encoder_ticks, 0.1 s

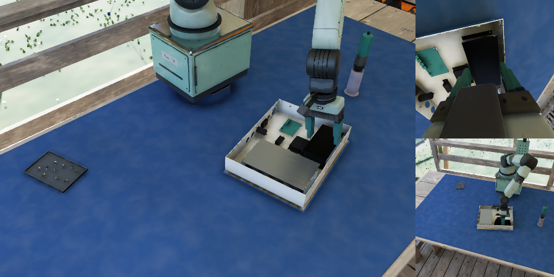R joints -41 60 -41 115 -88 -33 10, 462 43 66, 19 5 -98, 96 22 20, 67. Camera 876 -760 830, -55 49 -68, 67 74 0
1585,2727,1584,3358,1041,1671,2159,67

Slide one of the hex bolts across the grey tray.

1594,2690,1551,3366,963,1647,2195,67
